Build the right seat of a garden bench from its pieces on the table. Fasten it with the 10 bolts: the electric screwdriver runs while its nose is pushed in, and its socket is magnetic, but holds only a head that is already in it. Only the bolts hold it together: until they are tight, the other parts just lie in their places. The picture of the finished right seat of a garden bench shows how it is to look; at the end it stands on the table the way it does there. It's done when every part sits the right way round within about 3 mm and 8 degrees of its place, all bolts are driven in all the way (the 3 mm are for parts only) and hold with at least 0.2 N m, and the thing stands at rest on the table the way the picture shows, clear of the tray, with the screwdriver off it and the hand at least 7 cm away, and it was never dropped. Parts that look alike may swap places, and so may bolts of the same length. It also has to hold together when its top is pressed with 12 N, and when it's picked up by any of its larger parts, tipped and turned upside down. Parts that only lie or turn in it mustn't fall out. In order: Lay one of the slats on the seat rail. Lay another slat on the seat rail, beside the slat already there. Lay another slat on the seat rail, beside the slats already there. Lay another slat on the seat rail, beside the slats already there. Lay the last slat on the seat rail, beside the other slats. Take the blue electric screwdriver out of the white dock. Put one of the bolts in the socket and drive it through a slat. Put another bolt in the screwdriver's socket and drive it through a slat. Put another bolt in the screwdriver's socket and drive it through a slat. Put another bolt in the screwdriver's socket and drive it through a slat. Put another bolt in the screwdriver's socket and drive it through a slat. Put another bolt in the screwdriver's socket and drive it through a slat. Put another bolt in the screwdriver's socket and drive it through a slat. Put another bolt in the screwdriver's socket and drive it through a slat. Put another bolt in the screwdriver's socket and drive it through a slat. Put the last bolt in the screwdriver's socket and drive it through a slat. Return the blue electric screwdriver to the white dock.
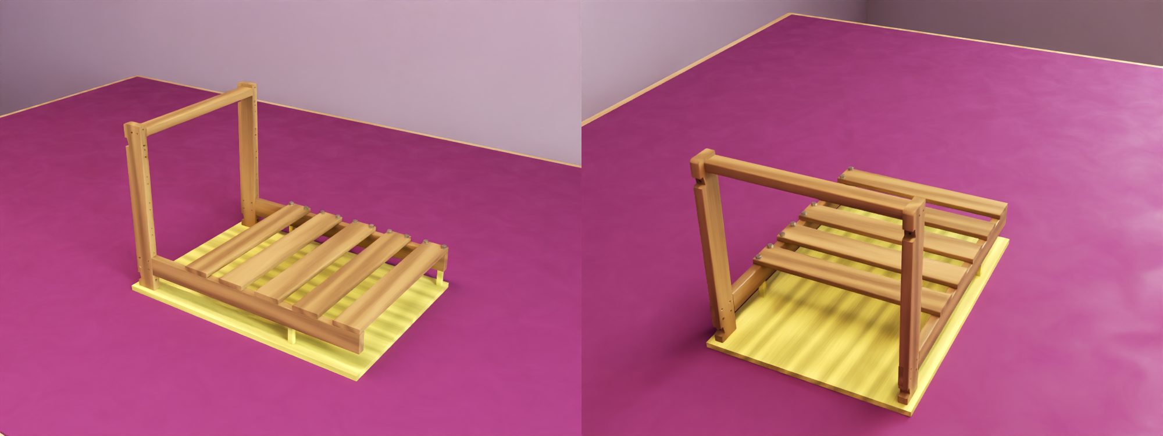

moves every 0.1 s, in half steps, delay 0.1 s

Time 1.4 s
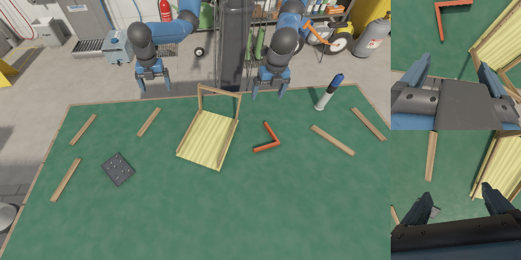C554 R448637401500600500600500503094e483602468 L559642388501600500400501497094e589597461

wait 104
E499497
E494487
E489476
E488474
hold
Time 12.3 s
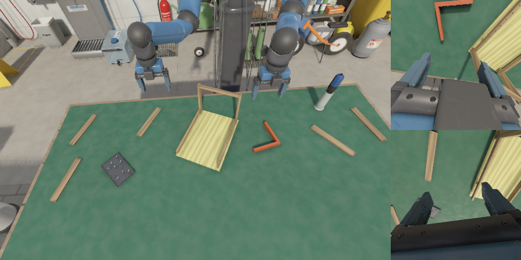C554 R448637401500600500600500503094e483602468 L559642388501600500400501497094e589597461

hold
hold
hold
hold
hold
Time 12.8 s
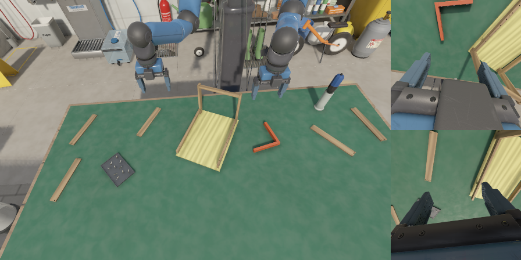C554 R448637401500600500600500503094e483602468 L559642388501600500400501497094e589597461

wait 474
R502500500498500500462 L504498500500500500462
R508500498496500502500 L514498502498500500500
R524498495494498502500 L530496505496502500500
R548498493494494500500 L552494508492504502500
R568498490494492496500 L572490508486506502500
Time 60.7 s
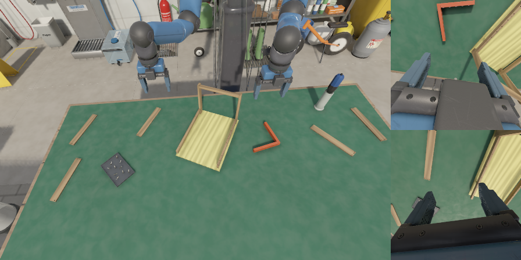C554 R450637400500600498600500504076e485603470 L562641389501600499400501498094e591598462

R586498487492490494500 L588488507482508501500
R596498485490488494500 L594486505480510501500
R597496483486486496500 L594486505478510501500
R597496481484486496500 L592484505476510501500
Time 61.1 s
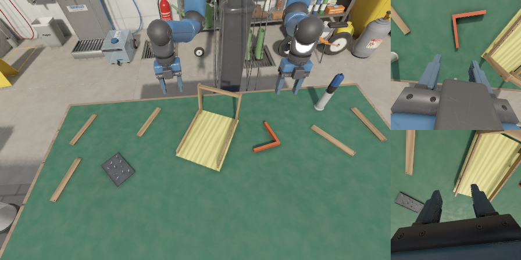C554 R468636397503600492599498511056e490605473 L580639390498599486400499504056e600604472

R595496479484484496500 L592482505476510499500
R593496479484484496500 L590484505480508499500
R595498481482486495500 L582488506484506500500
R597496483482486495500 L568490508488506500500
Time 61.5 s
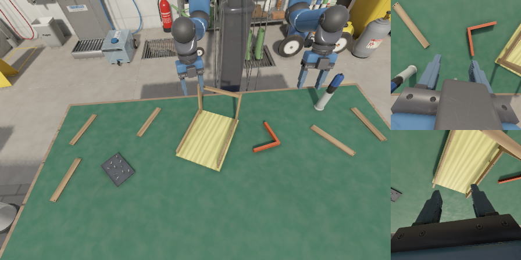C554 R489636393507598481597497523056e496607478 L600635391496595470401499512056e606607484

R598494485484486496500 L546494505492504498500
R594492485486488498500 L526496503
R584494486488490498500
R570496490490492498500
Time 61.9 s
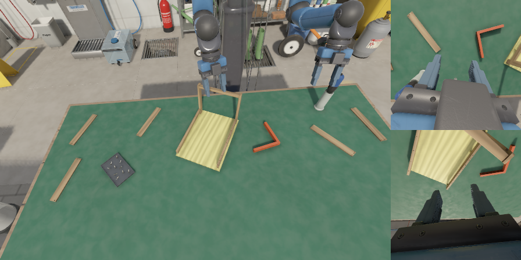C554 R511634389512595470594499533056e500607481 L611634392495593464401500515056e608608488

R548498493494494498500
R528498495 L500500500498500500500
hold
R502498500498500500500
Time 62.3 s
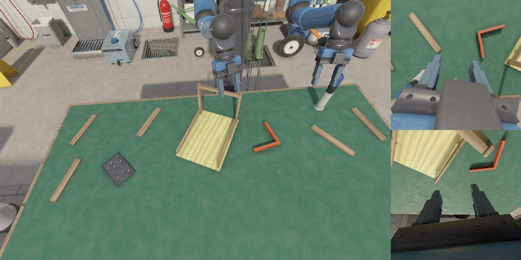C554 R522634387514593466593499537056e502607481 L611634392495593463401501515056e608608488

hold
hold
hold
hold
hold
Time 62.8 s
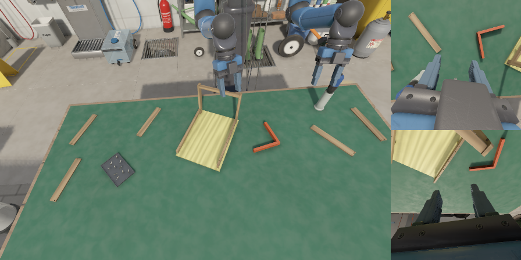C554 R522634387514593465593500537056e502607482 L612634392495593463401501515056e608608488

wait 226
B501500497
B507498487
B515495471
B522491456
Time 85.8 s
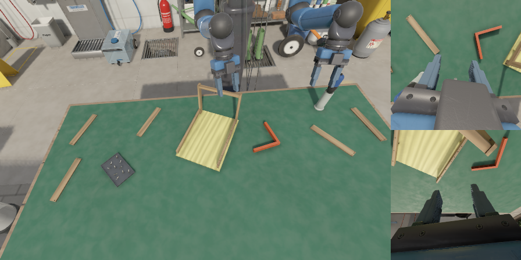C554 R519633387513593465594500534056e501607481 L608634390494593463402501518056e608608486

B526489446
B528489442
B528489444
B524491451
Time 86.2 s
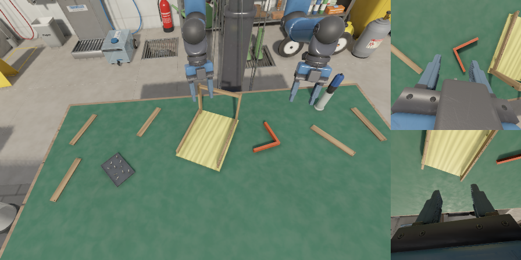C554 R492634381507593464598500518056e492607479 L580634369488593465406501534056e597608467

B517493463
B509497479
hold
hold
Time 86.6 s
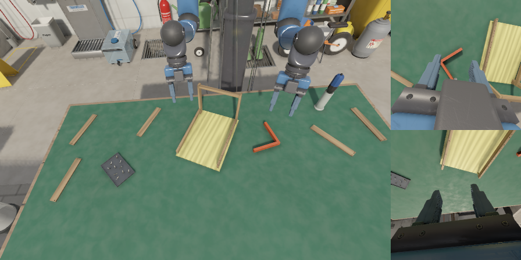C554 R476634381504593463600499509056e484607478 L563634361485593466409501542056e588608455

hold
hold
hold
hold
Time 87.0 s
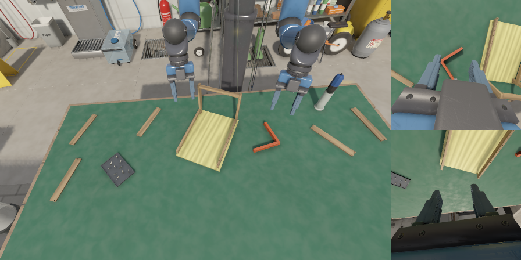C554 R478634382504593463600500509056e484607478 L564634362485593466409501542056e588608455

hold
hold
hold
hold
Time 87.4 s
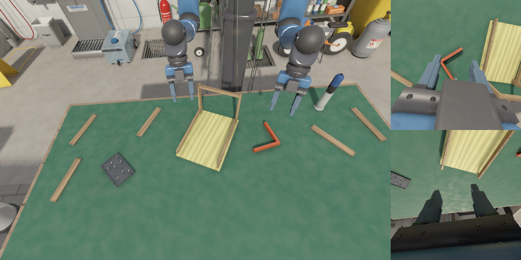C554 R477634382504593463600500509056e484607478 L564634362485593466409501542056e588608455

R500500500 L500500500
R498508501 L498508501
R498524501e500522500 L498522501e500522500
R500538500e499544498 L500538500e499544498
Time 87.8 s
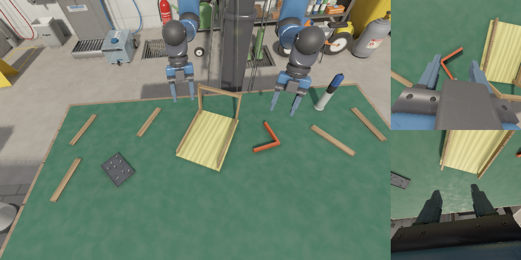C554 R477635382504593463600500509056e484607478 L564635362485593466409501542056e588608455

R502546499e499554496 L502546499e499554496
R502544499e499552498 L501544498e499552498
R500540500e499546498 L500538500e499546498
R500526500e499534498 L500526500e499534498
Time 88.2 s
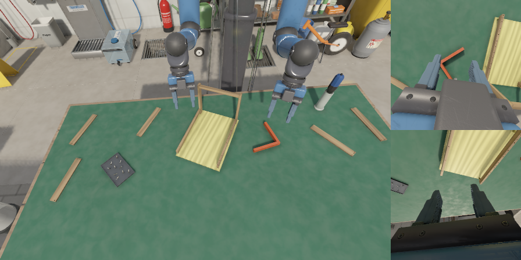C554 R477645382504593463600500509056e484617478 L564645362485593466409501542056e588618455

hold
hold
hold
hold
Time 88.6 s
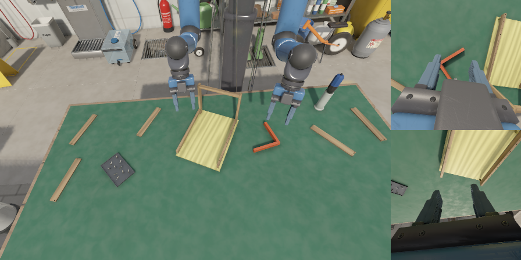C554 R477647382504593463600500509056e484621478 L564647361485593466409501542056e588622454

hold
hold
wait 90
L507502502500498500500
L518508504502496501500
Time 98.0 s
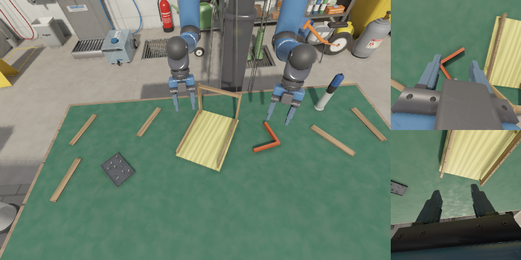C554 R477647382504593463600500509056e484621478 L564648362485593466409501542056e588622455

L540516504507490502500
L563524504509482504500
L581530508512474505500
L592534511516468504500
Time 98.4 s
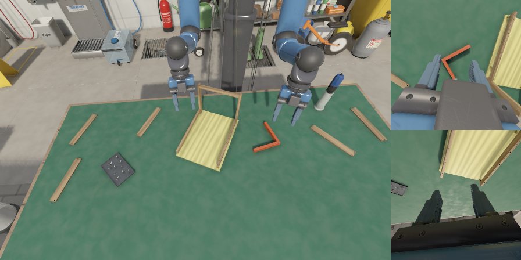C554 R477647382504593463600500509056e484621478 L573651362486594469406497535056e589622456

L597536514518464504500
L596536512518462504500
L596536512517458502500
L596536512518456499500
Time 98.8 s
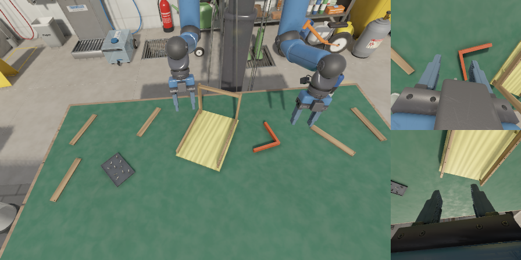C554 R477647382504593463600500509056e484621478 L594659365489597477401491508056e592622455

L596536512518456499500
L598536510516456500500
L596534510516458498500
L594534512515460496500
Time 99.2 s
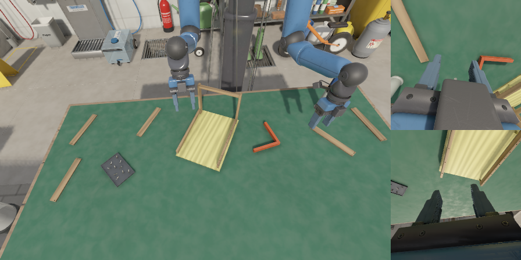C554 R477647382504593463600500509056e484621478 L615667367494599488404491473056e596621450

L594532511513462495500
L591530509511466495500
L579534510509474496500
L560542507505482497500
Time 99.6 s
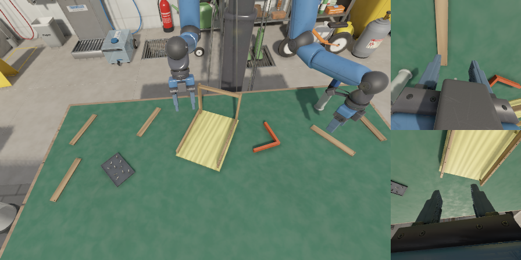C554 R477647382504593463600500509056e484621478 L636675370499600498416498446056e603619444

L535538505503490497500
L513530503
L502518499
L498506501
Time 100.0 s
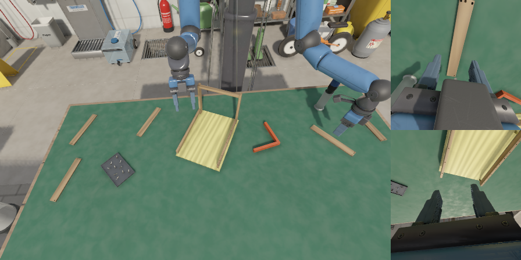C554 R477647382504593463600500509056e484621478 L645683371500600501421501439056e606617441

L498500501
hold
hold
hold
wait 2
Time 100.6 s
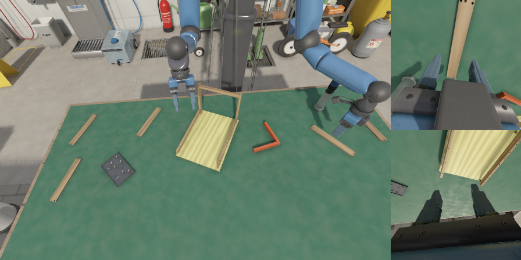C554 R477647382504593463600500509056e484621478 L644684371500600501421501439056e606617441

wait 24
L500502500500500500494
L500510500
L500522500
L501542498500500500504
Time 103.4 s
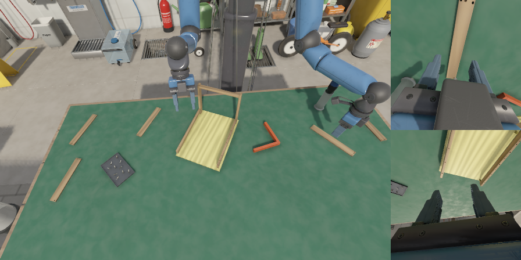C554 R477647382504593463600500509056e484621478 L644686371500600501421501439051e606617441

L503556495
L503554495
L501544498
L500534500
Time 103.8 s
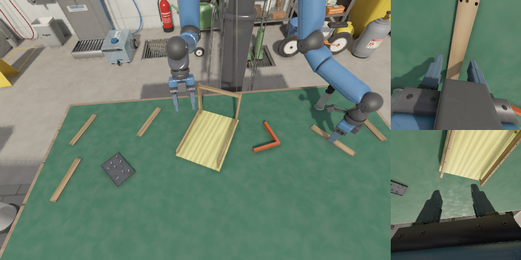C554 R477647382504593463600500509056e484621478 L645697370500600501421501439050e608616438

R499500502 L500526500
L500514500
hold
hold
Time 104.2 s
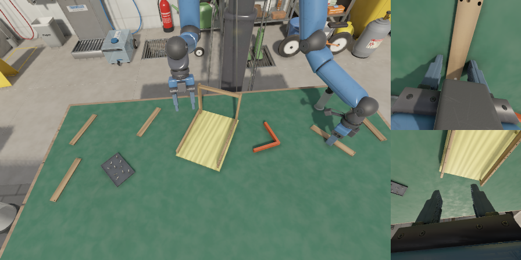C554 R477647382504593463600500509056e484621478 L645702370500600501421501439050e609615436

L498500501500500500460
L498500501500500500460
L500500500500500500460
L501500502500500500460
L501500502500500500470
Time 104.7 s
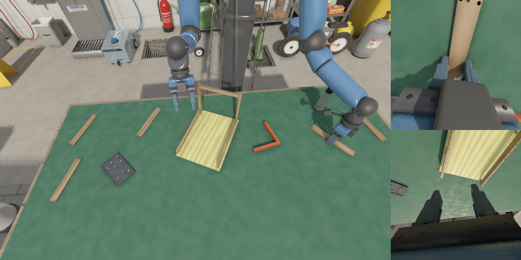C554 R477647382504593463600500509056e484621478 L645702370500600501421501439030e609615436

hold
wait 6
R504498499499502496490 L500496500
R512498499499508490500 L502488499
R523498500498518478500 L502478499
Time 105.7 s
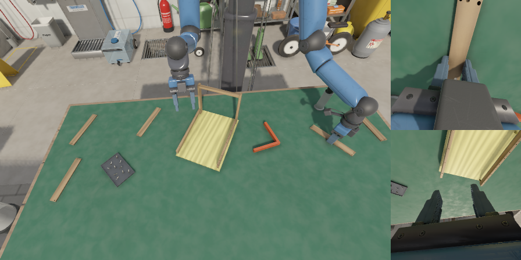C554 R477647382505593463600499509056e484621478 L645701370500600501421501439029e609615436

R535496499499528463500 L501468502
R541496500500534454500 L492464502501504504500
R541496500503536450500 L474464503502512508500
R539496500507536448500 L449468503504522514500
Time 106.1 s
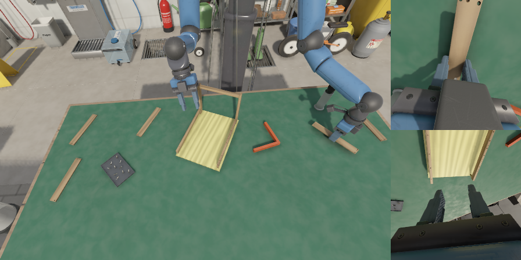C554 R485647382520590460596474489046e484621480 L644695370499600501420500440029e608616438

R537496501509534448500 L425470507504532522500
R537496499513532447500 L411470509502542531500
R535496499515530448500 L406472512501546535500
R533494502517530448500 L410472513498548538500
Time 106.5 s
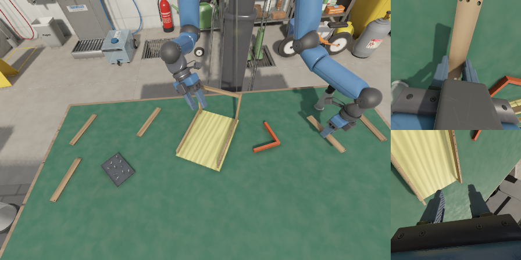C554 R493646381543580458572442462046e484622481 L629688372485599504409488461029e604617441

R533494502521528447500 L418472511494548539500
R533492502524524448500 L424472510491546537500
R531492500526524450500 L424472510489546538500
R531492500528522449500 L426472509486544541500
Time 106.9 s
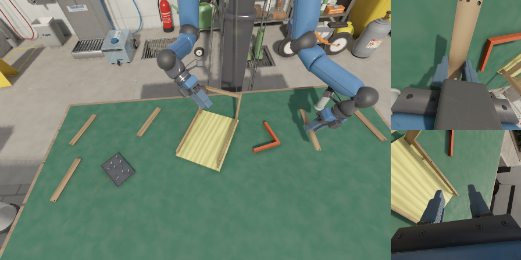C554 R501644382563566459535428440046e483622482 L611682374461591511408461495029e603618441

R532492502530518449500 L425472507482542542500
R532492502532516450500 L425472507480540542500
R532492502536514449500 L427472507478538541500
R532490504536512449500 L430472508476536542500
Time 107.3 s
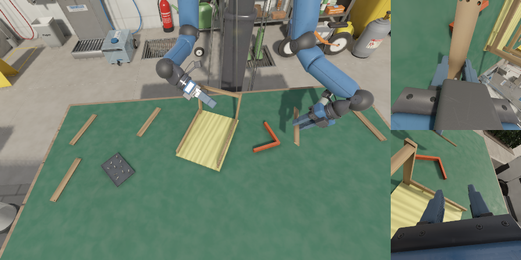C554 R508643382579547461498439421046e483622481 L594676376439577517428437530029e602618440

R532490502537508451500 L432472510474534544500
R533490502539504452500 L432472510472530544500
R535490501542502454500 L432472508468528544500
R536492503542500456500 L430470508468526544500
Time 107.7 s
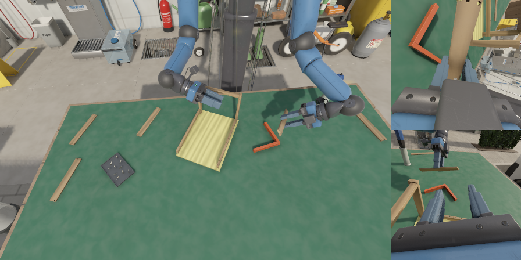C554 R515640382591526466474470408046e482621479 L579670378422558521462428558029e600618440

R536492505542496456500 L429468506466522544500
R538492502537494461500 L429468506464520545500
R541492498526496473500 L427468507464516545500
R540494496515498486500 L423466508464512545500
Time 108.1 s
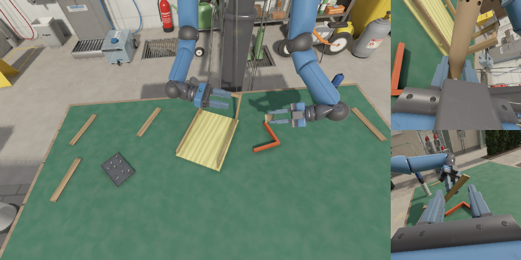C554 R523639382596504473473510404046e482620475 L563663380410536525498440580029e598618439

R535496493505498495500 L420464509462510545500
R526498495 L420464509464508543500
R510500499500500500500 L426470509470504535500
L442478507478500526500
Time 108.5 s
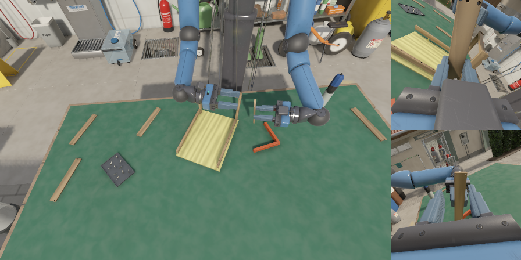C554 R531638381597499475476518405046e484620473 L546656381404511527522468592029e594618439

R498500501 L460484506486500518500
R500500500 L478490504492500508500
L492496502
hold
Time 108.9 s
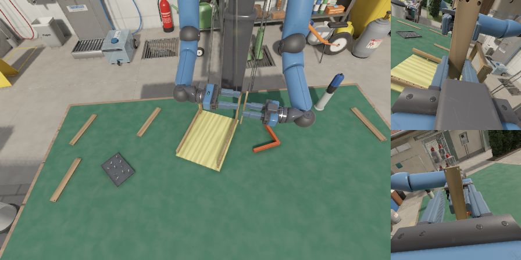C554 R531638381597499475475518405046e484620473 L536652383404500527526483595029e591618440

hold
L500500500
hold
hold
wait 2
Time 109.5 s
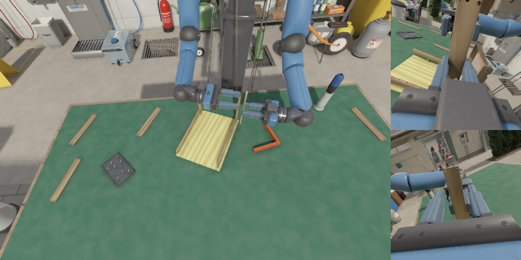C554 R531638381597499475475518405046e484620473 L536652383404501526526484595029e591618440

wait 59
R506500498
R512502497500502500500
R522502496
R530504496498504501500
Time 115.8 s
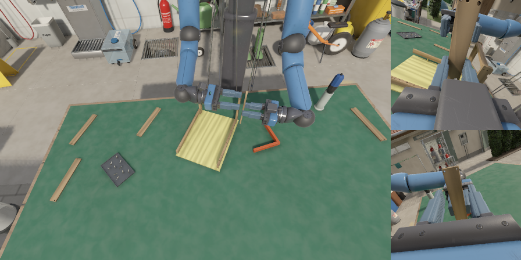C554 R533638381597499474475518405046e484620473 L536652383404501526526484595029e591618440

R528504497
R520502499498502501460
R510500499500502500460
R502500499500502500460
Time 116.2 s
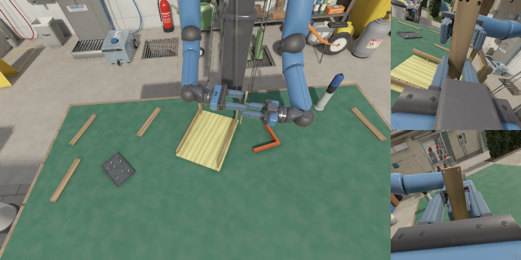C554 R538639380596499472473517405046e485620474 L536652383404501526526484595029e591618440

R500500500500500500460
R500500500500498500470
hold
L500500500500500500515
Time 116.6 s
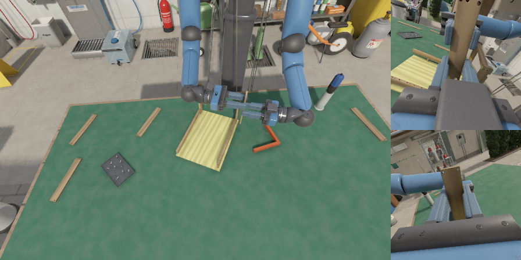C554 R538639380596499472473517405029e485620474 L536652383403500526526484595029e591618440

hold
R501498502
hold
R501498502500500500500
hold
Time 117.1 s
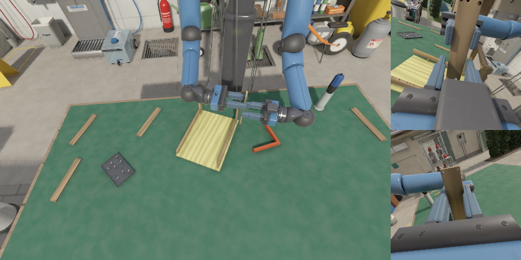C554 R538639380596500472473517405029e485620474 L536652383403500526526484595044e591618440

R500500500
R492500502 L508498498
R485498504 L515498496
R475500509501500504500 L527500493
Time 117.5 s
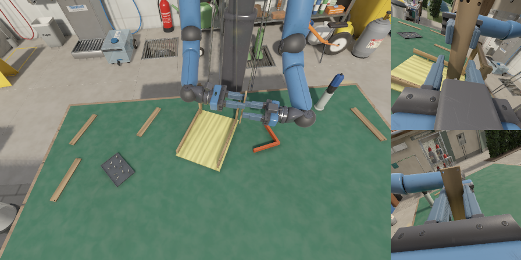C554 R537639380596500472473517405029e485620474 L537652382403501526526484595044e591618440

R470502512503500510500 L535500491500500500512
R469512516506500523500 L547500492503500497500
R472528520511500541500 L561500496506500492500
R479542516514500552500 L579504500510494483500
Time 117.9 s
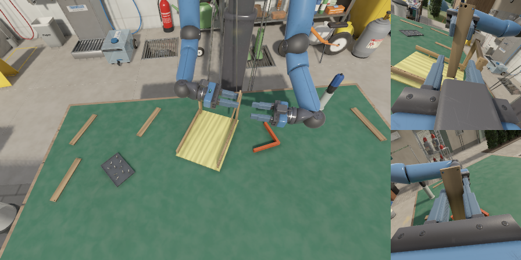C554 R531641383595513472470516406029e484621477 L546652380403502526525481595044e594617438

R486552510515500556500 L594508502516488473500
R489556505515500556500 L599512501518478466500
R489556505517498558500 L603514498519470462500
R485554506517498558500 L603512498518466458500
